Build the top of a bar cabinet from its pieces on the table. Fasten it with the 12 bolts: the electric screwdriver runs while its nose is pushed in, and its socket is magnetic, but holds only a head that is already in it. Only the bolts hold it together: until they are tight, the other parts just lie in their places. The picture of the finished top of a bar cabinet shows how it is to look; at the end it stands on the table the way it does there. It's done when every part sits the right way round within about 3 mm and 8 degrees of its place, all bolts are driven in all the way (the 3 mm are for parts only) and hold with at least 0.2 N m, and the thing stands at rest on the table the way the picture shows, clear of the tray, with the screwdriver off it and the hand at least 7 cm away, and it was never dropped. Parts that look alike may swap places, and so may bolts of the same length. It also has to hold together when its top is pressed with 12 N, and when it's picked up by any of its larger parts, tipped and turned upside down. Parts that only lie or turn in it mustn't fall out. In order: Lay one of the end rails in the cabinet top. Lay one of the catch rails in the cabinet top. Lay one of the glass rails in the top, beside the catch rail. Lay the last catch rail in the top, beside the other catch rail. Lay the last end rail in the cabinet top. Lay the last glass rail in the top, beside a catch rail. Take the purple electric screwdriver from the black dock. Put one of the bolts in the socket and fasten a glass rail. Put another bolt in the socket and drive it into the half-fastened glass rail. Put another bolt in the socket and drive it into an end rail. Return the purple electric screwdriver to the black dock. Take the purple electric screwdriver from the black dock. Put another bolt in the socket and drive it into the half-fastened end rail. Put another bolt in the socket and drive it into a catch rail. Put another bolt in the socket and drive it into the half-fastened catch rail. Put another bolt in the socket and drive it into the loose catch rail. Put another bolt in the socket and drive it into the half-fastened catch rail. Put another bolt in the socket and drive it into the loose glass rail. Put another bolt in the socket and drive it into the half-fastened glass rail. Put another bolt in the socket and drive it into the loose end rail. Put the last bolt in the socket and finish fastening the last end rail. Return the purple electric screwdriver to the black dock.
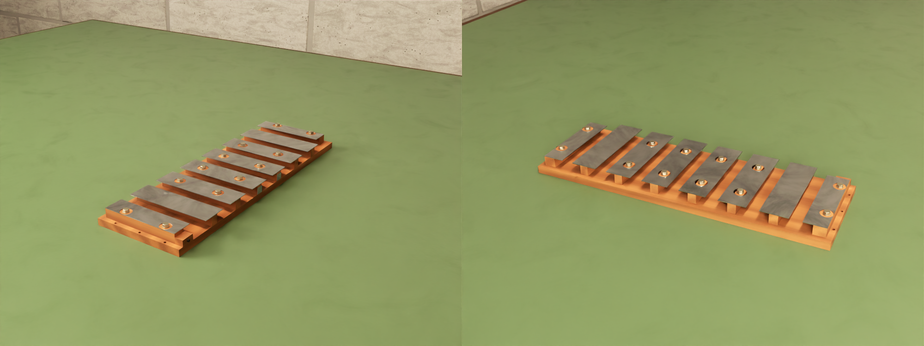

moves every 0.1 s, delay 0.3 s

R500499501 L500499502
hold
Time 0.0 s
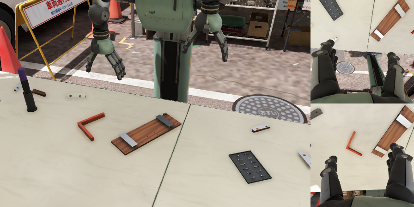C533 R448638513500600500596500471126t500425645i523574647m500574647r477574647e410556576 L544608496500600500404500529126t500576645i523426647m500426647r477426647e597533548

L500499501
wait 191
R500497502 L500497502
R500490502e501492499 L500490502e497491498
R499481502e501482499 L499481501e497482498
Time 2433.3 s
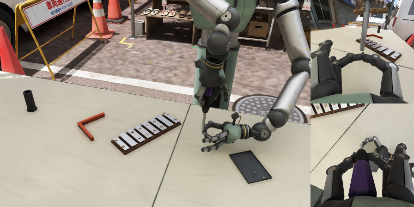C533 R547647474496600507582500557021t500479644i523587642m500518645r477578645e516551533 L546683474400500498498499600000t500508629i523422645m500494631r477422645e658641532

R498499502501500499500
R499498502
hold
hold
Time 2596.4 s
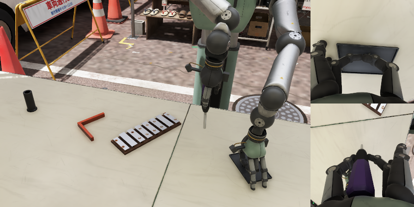C533 R546646473496600507533495594021t500478644i523587642m500517645r477578645e518548534 L584700442494600499473499596000t500510628i523405635m500492630r477406636e622603503

hold
L501495503
L501491503
L500486503
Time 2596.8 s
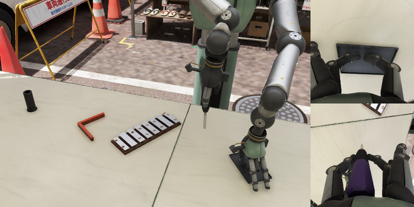C533 R546646473496600507533495594021t500478644i523587642m500517645r477578645e518548534 L584700442494600499473499596006t500512629i523398630m500489631r477397629e622603503

L500482502
L500480502
L500481502
L501485502
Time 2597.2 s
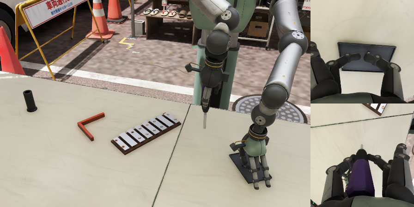C533 R546646473496600507533495594021t500478644i523587642m500517645r477578645e518548534 L584697442494600499473499596006t500512629i523397629m500489631r477397629e625601502

L501490503
hold
L500498503
hold
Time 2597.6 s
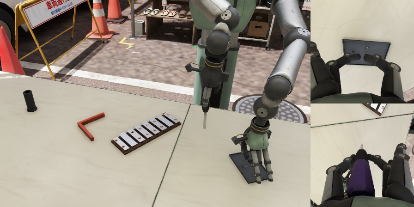C533 R546646473496600507533495594021t500478644i523587642m500517645r477578645e518548534 L584689441494600499473499596006t500512629i523397629m500489631r477397629e628598501

hold
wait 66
L500499503500502500500
L500501504500506500500
L501505505499512500500
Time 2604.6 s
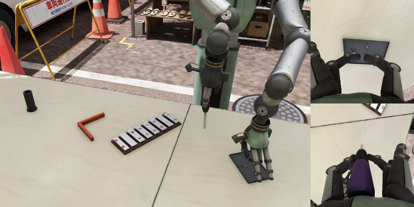C533 R546646473496600507533495594021t500478644i523587642m500517645r477578645e518548534 L584688442494600499473499596006t500512629i523397629m500489631r477397629e628598501

L502509507499519500500
L502513508499523499500
L501515508499522500500
L500515508500518500500
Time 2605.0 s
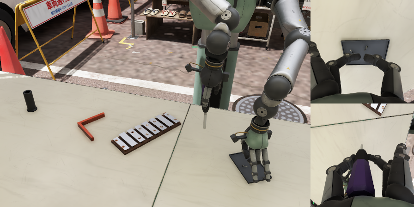C533 R546646473496600507533495594021t500478644i523587642m500517645r477578645e518548534 L585691443494600500491499600006t500512629i523397629m500489631r477397629e629599501

L500513506500511500500
L500510504500505500500
L500507503
L500504501
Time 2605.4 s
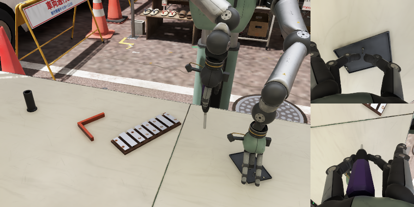C533 R546646473496600507533495594021t500478644i523587642m500517645r477578645e518548534 L585698445494600501517500598006t500512629i523397629m500489631r477397629e628602502

L500503501
L501503501
L500502502
Lt500498500m500503500
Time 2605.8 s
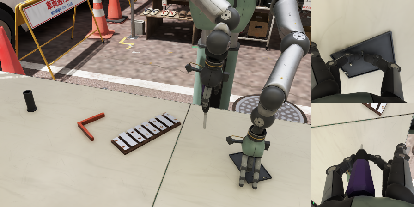C533 R546646473496600507533495594021t500478644i523587642m500517645r477578645e518548534 L585701445494600501519500598006t500512629i523397629m500489631r477397629e626603502

Lt500495500m500505500
hold
Lm500504501
L499499503t500501500m500500501
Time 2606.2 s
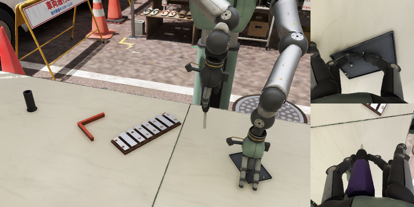C533 R546646473496600507533495594021t500478644i523587642m500517645r477578645e518548534 L585702445494600501519500598001t500511628i523397629m500492630r477397629e625603502

Lt500500499i500502502m500503498r500502501
L500498503t500499498i500506505m500504497r500504504
L500496503r500506505
L500492503t500497499i500506505m500504498r500506505
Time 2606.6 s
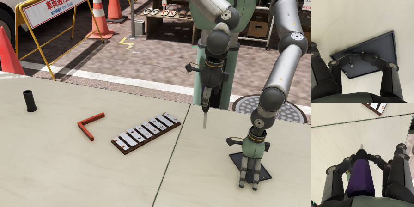C533 R546646473496600507533495594021t500478644i523587642m500517645r477578645e518548534 L585702445494600501519500598000t500509628i523397629m500494630r477398630e625603502

L499487503i500506505m500505498r500506505
L500484502t500496498i500506505m500506497r500506505
L501484502t500496498i500507505r500507505
L501487502i500504503r500504503
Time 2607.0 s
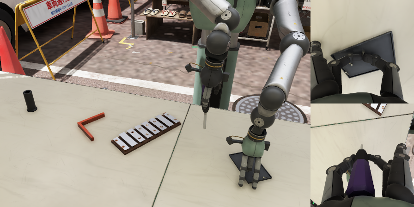C533 R546646473496600507533495594021t500478644i523587642m500517645r477578645e518548534 L585699445494600501519500598000t500509628i523404635m500494630r477404635e627602502

L500492502r500502502
Li500502501r500502501
Li500501501
Lr500503502
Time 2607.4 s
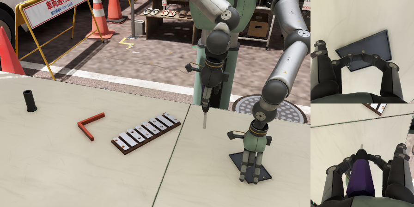C533 R546646473496600507533495594021t500478644i523587642m500517645r477578645e518548534 L585694445494600501519500598000t500509628i523410639m500495630r477410639e629600501

Li500502501r500504502
Li500501501
Li500501501
Li500502501r500503501
Li500499500r500504502
Lr500504502
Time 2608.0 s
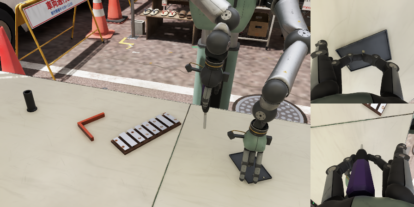C533 R546646473496600507533495594021t500478644i523587642m500517645r477578645e518548534 L585694445494600501518500598000t500509628i523412641m500495630r477416642e629600501

Lr500504502
hold
hold
hold
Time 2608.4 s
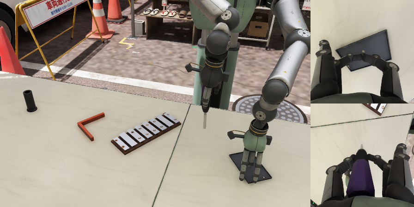C533 R546646473496600507533495594021t500478644i523587642m500517645r477578645e518548534 L585694445494600501518500598000t500509628i523414642m500495630r477420644e629600501

Lr500501500
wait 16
Lm500505497
hold
hold
hold
hold
hold
hold
hold
hold
hold
hold
hold
Lt500497498
hold
hold
hold
hold
hold
hold
hold
hold
hold
R499498502500502500500 L499495504499500502500
R499497502500505500500 L497491506500499504500
R500495502499510501500 L492489511500498511500
R501494502499514502500 L484488516500497519500e544509504
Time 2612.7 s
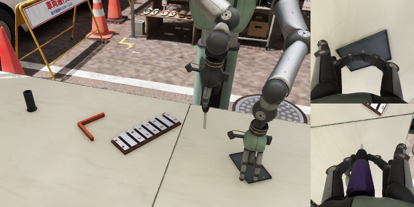C533 R546646473496600507533495594021t500478644i523587642m500517645r477578645e518548534 L585694445494600501519500598000t500509628i523413641m500495630r477423645e631600501

R501493503500518502500 L478489521501496529500
R501492503500521502500 L471490526502496538500
R501492502499522502500 L468493529503495542500
R500493502499522502500 L465495531504495544500
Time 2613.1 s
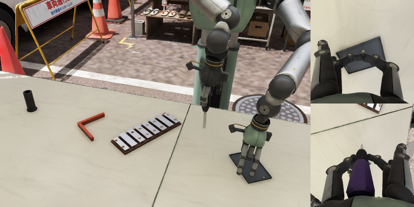C533 R546645473495600507549496587021t500478644i523587642m500517645r477578645e518548534 L579690449472596500515504599000t500509628i523413641m500495630r477423645e650605504

R499494502500521502500 L464496531504496544500
R499496502500520502500 L463497529504496544500e504546537
R500499502499517502500e505503499 L465497527504497542500
R500502502499512501500 L471496523504498536500
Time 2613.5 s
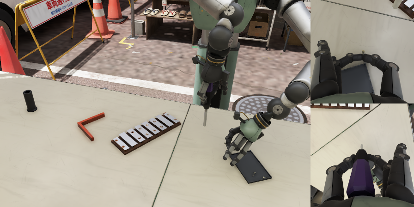C533 R547642474495600508575499566021t500478644i523587642m500517645r477578645e518550534 L564687462422563500504506600000t500509628i523413641m500495630r477423645e667623520

R500505503500508501500e504503499 L479497519503498526500
R500506503500504500500 L486498513502499517500
R501505503 L492498508501499509500
R500503502
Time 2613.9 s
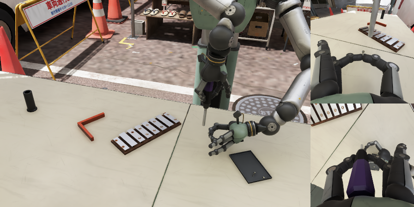C533 R547643474494599509588501547021t500478644i523587642m500517645r477578645e519551533 L549684472401512499499501600000t500509628i523413641m500495630r477423645e661639531

R500500502 L500499502500500501500
L500499501
hold
hold
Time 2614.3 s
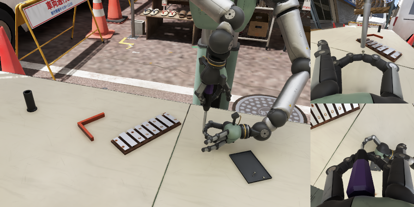C533 R548645474494599509589501545021t500478644i523587642m500517645r477578645e519552533 L547683474400500497497500600000t500509628i523413641m500495630r477423645e658641533

hold
hold
hold
hold
hold
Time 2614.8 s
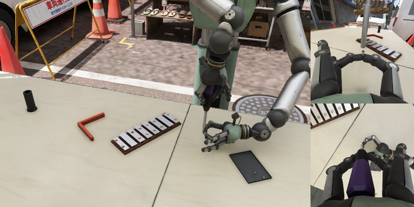C533 R548645474494599509589501546021t500478644i523587642m500517645r477578645e519552533 L547683474400500498498500600000t500508628i523413641m500495630r477423645e658641533

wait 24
Lt500497499
hold
hold
hold
hold
hold
hold
hold
hold
Lm500506496
hold
hold
hold
hold
hold
hold
hold
R499499502500501500500
hold
R499499503500502501500
R499500503500503501500
R500501503499504501500
R500500503499504501500
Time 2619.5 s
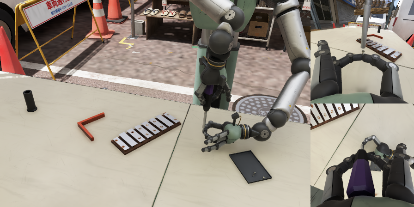C533 R548645474494599509590501544021t500478644i523587642m500517645r477578645e519552533 L547683474400500498498500600000t500508628i523413641m500495630r477423645e658641533

R499499502500503501500
hold
R500499502
hold
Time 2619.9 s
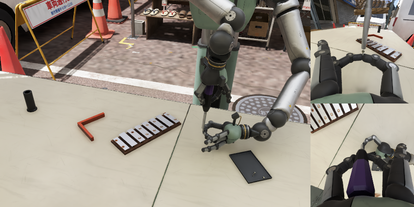C533 R548646474493599509592503539021t500478644i523587642m500517645r477578645e519553532 L547683474400500498498500600000t500508628i523413641m500495630r477423645e658641533

hold
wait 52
R500499502500502500500
R500500502499504500500
R500501502499503500500
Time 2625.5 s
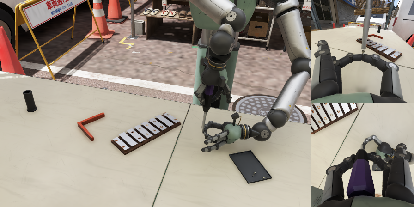C533 R548646474493599509592503539021t500478644i523587642m500517645r477578645e520553532 L547683474400500498498500600000t500508628i523413641m500495630r477423645e658641533

R499502502
R499502502
hold
hold
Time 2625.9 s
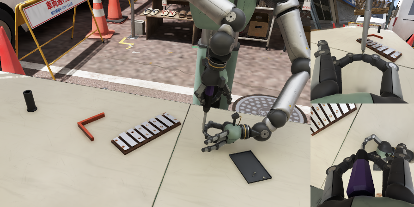C533 R548647474493599509594503535021t500478644i523587642m500517645r477578645e519554532 L547683474400500498498500600000t500508628i523413641m500495630r477423645e658641533

hold
hold
hold
hold
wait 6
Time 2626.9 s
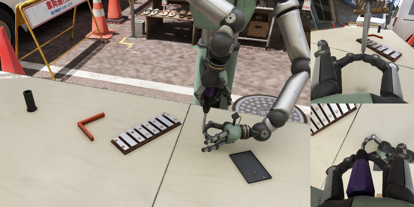C533 R548648474493599509594503535021t500478644i523587642m500517645r477578645e519554532 L547683474400500498498500600000t500508629i523413641m500495630r477423645e658641533

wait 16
R500498502
R500497502
R500496502500501500500
R499496502500503500500
R499496502500505500500
R499496501500507499500
R499497501500506499500
R499498502500503500500
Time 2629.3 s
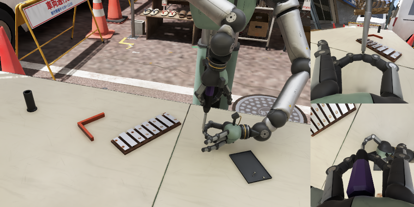C533 R548647474493599509595503532021t500478644i523587642m500517645r477578645e519554532 L547683474400500498498500600000t500508629i523413641m500495630r477423645e658641533

hold
hold
R499498502
hold
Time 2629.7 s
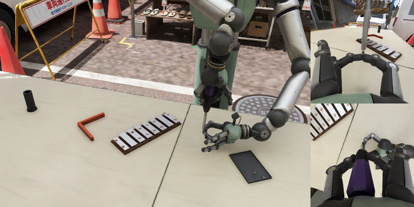C533 R548646474495599510597503526021t500478644i523587642m500517645r477578645e519554532 L547683474400500498498500600000t500508629i523413641m500495630r477423645e658641533

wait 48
R499499502
R499501502
R499503502
R499504502
R499502502
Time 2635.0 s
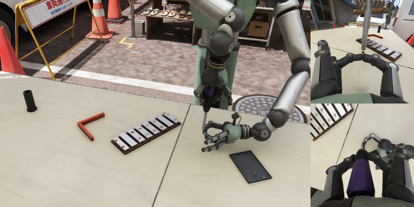C533 R548647474494599510597503526021t500478644i523587642m500517645r477578645e519554532 L547683474400500498498500600000t500508629i523413641m500495630r477423645e658641533

hold
hold
hold
hold
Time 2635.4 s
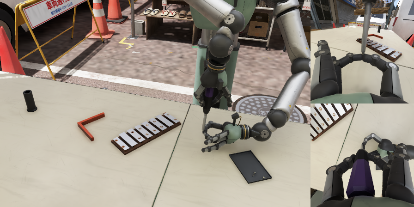C533 R548648474494599510597503526021t500478644i523587642m500517645r477578645e519555532 L547683474400500498498500600000t500508629i523413641m500495630r477423645e658641533

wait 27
R499497502
hold
hold
hold
hold
hold
hold
hold
hold
hold
hold
hold
R500497502
R499495502500499500500
R499495502500495500500
R499496502500491499500
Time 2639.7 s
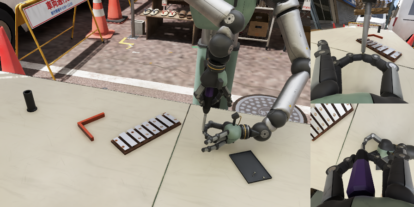C533 R548648474494599510597503526021t500478644i523587642m500517645r477578645e519555532 L547683474400500498498500600000t500508629i523413641m500495630r477423645e658641533

R499498502500489499500
R498499503500490500500
R499499503500493500500
hold
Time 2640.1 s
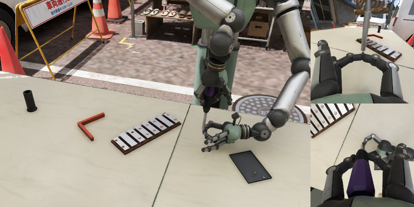C533 R548647474494599509594502535021t500478644i523587642m500517645r477578645e519554532 L547683474400500498498500600000t500508629i523413641m500495630r477423645e658641533

hold
hold
hold
hold
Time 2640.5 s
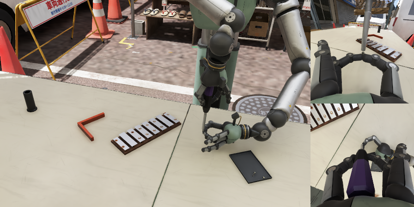C533 R548647474493599509590502543021t500478644i523587642m500517645r477578645e519553532 L547683474400500498498500600000t500508629i523413641m500495630r477423645e658641533

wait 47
R499499502
R499500502
R499502502
R498503503
R498502503
hold
hold
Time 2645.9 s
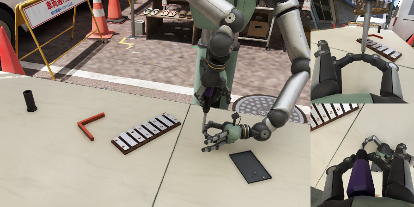C533 R548648474494599509590502543021t500478644i523587642m500517645r477578645e519554532 L547683474400500498498500600000t500508629i523413641m500495630r477423645e658641533

hold
hold
hold
hold
hold
hold
hold
hold
hold
hold
hold
Rt500524489
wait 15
R499498501
R499497501
hold
hold
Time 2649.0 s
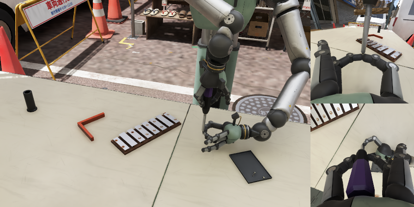C533 R547649474494599509590502543021t500479644i523587642m500517645r477578645e519554532 L547683474400500498498500600000t500508629i523413641m500494630r477423645e658641533

hold
hold
hold
hold
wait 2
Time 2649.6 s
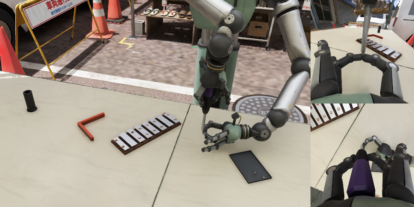C533 R547648474494599509590502543021t500479644i523587642m500517645r477578645e519554532 L547683474400500498498500600000t500508629i523413641m500494630r477423645e658641533

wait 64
Lt500497498
R499497502
R499496502
R500495502500502500500
R501496502501505500500
R501497501501506500500
R501499501500506500500
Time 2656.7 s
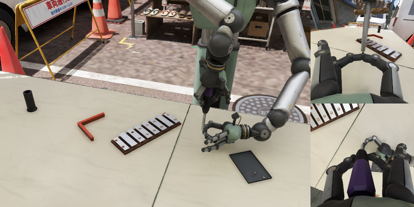C533 R547647474494599509591502541021t500479644i523587642m500517645r477578645e519554532 L547683474400500498498500600000t500509629i523413641m500494630r477423645e658641533

hold
hold
hold
hold
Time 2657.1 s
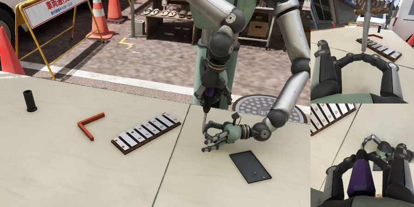C533 R548647474494599511594502534021t500479644i523587642m500517645r477578645e520555532 L547683474400500498498500600000t500509629i523413641m500494630r477423645e658641533

Lm500505497
hold
hold
hold
hold
hold
hold
hold
hold
hold
hold
hold
hold
Rt500523490
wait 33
R499499502
R499501502
R499503502
R499503502
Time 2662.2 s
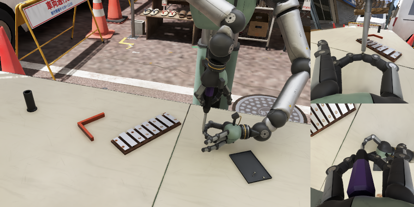C533 R548647474494599510594502534021t500478644i523587642m500517645r477578645e520555532 L547683474400500498498500600000t500508629i523413641m500494630r477423645e658641533

R500501502
R500500502
hold
hold
